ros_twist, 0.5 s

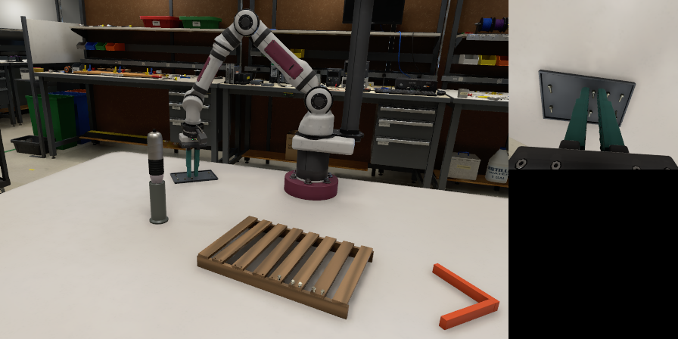R 53 -391 26, -9 -8 -99, 65 -76 0, 12. Camera 1126 136 428, -91 -27 -31, -29 96 3

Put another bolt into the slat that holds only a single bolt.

twist: {linear: {x: 0.000, y: -0.001, z: -0.020}, angular: {x: 0.00, y: 0.00, z: 0.00}}
gripper: {position: 0.012}
